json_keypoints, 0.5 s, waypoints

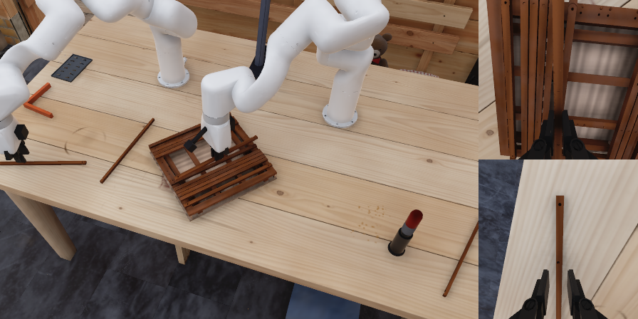R 613 -613 60, 0 0 -100, -94 -33 0, 26. L 434 1 98, 5 -1 -100, -58 -82 -2, 10. Camera 1209 348 1122, -59 -21 -78, -32 95 -1
{"right": {"points": [612.7, -613.0, 179.8, 634.5, -605.8, 59.8, 591.4, -621.1, 59.8]}, "left": {"points": [428.0, 2.3, 217.7, 425.6, -11.0, 97.5, 443.1, 13.8, 98.3]}}

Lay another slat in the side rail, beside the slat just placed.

{"right": {"points": [613.2, -613.1, 179.2, 635.0, -605.5, 59.2, 591.9, -620.7, 59.1]}, "left": {"points": [429.9, -19.1, 195.9, 424.2, -26.5, 75.9, 437.3, -11.4, 76.0]}}
